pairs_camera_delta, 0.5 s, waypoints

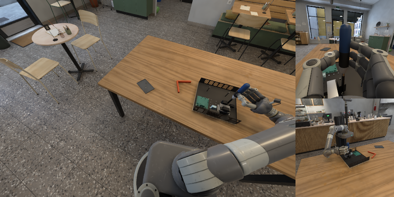R 622 -33 753, -74 -63 25, 67 -61 43, 26, tips 0 -26 176, 30 22 177, 0 23 177, -30 23 178. Base. Head 12 56. Camera 787, 0 -56 -83

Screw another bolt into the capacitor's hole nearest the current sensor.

position x=+0 y=+1 z=+2 rotation rx=+0.1 ry=+0.0 rz=+0.0 grip=-15 thumb thumb_x=+0 thumb_y=+24 thumb_z=-9 index index_x=+0 index_y=-12 index_z=-5 middle middle_x=+0 middle_y=-14 middle_z=-5 ring ring_x=+0 ring_y=-14 ring_z=-5 | base forward=+0 left=+0 turn_left=+0.0
